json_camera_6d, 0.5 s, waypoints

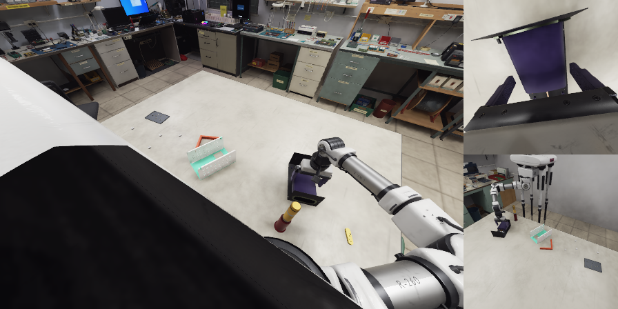R 340 121 718, -2 65 76, -97 -20 15, 110. Base. Head 35 50. Camera 696, 0 -64 -77
{"arm": {"position": [0.340, 0.121, 0.718], "rotation": [-0.245, 0.732, -0.636, -0.969, -0.197, 0.146], "gripper": 0.110}, "base": [0.000, 0.000, 0.000], "head": [0.611, 0.872]}

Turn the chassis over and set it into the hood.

{"arm": {"position": [0.338, 0.141, 0.741], "rotation": [-0.245, 0.732, -0.635, -0.969, -0.197, 0.146], "gripper": 0.110}, "base": [0.000, 0.000, 0.000], "head": [0.609, 0.872]}
